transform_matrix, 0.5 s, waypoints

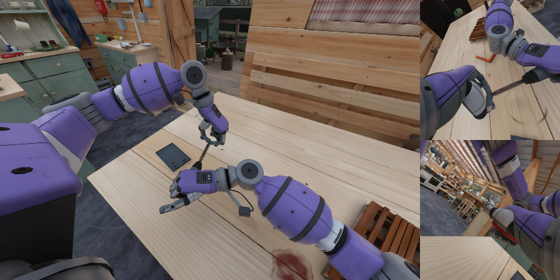R 253 236 104, -40 53 -75, -49 57 66, 0, tips 67 94 79, 21 35 72, 5 35 71, -11 33 66. L 447 250 159, -15 19 -97, -30 93 23, 0, tips 18 -41 106, 20 -53 108, 6 -45 63, -10 -43 56. Base. Head 36 44. Camera 169 48 503, 59 42 -69, 58 -81 0
right matrix: -0.775 -0.489 -0.401 0.253 -0.632 0.569 0.526 0.236 -0.030 0.661 -0.750 0.104; gripper: 0.000; thumb: 0.067 0.094 0.079; index: 0.021 0.035 0.072; middle: 0.005 0.035 0.071; ring: -0.011 0.033 0.066
left matrix: -0.943 -0.296 -0.155 0.447 -0.323 0.927 0.191 0.250 0.087 0.230 -0.969 0.159; gripper: 0.000; thumb: 0.018 -0.041 0.106; index: 0.020 -0.053 0.108; middle: 0.006 -0.045 0.063; ring: -0.010 -0.043 0.056
base: 0.000 0.000 0.000
head: 0.623 0.761

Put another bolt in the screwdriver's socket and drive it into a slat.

right matrix: -0.772 -0.495 -0.398 0.253 -0.635 0.572 0.519 0.236 -0.029 0.654 -0.756 0.104; thumb: 0.064 0.096 0.079; index: 0.021 0.036 0.068; middle: 0.005 0.038 0.064; ring: -0.011 0.036 0.059
left matrix: -0.940 -0.305 -0.156 0.443 -0.331 0.924 0.190 0.249 0.086 0.230 -0.969 0.159; thumb: 0.019 -0.045 0.104; index: 0.020 -0.050 0.107
head: 0.621 0.761
